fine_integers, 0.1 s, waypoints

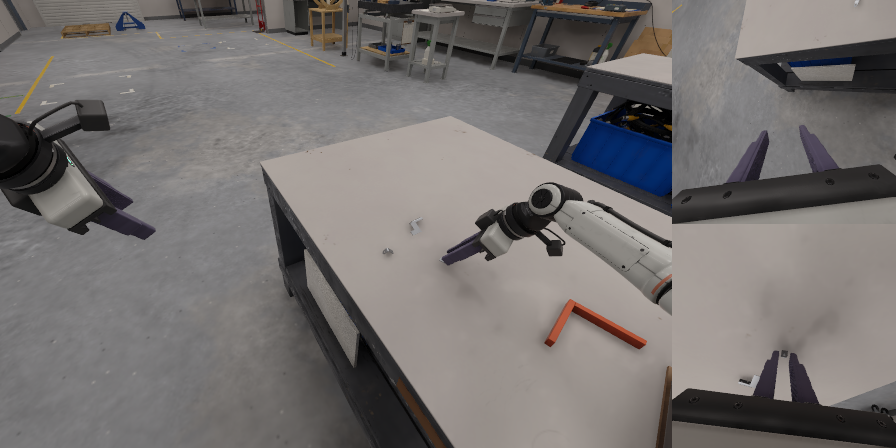R 660 -263 27, 31 40 -87, -79 61 0, 19. L 513 342 257, 53 5 -85, -59 -70 -41, 57. Base. Camera 154 3 561, 76 2 -66, 3 -100 0
66011,-26321,2677,-11676,23832,3141,1929,51332,34176,25710,-25838,10641,-7129,5655,0,0,0

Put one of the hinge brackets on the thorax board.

66152,-26194,2231,-11779,23797,3149,1929,51333,34178,25706,-25863,10583,-7146,5655,-1,3,6
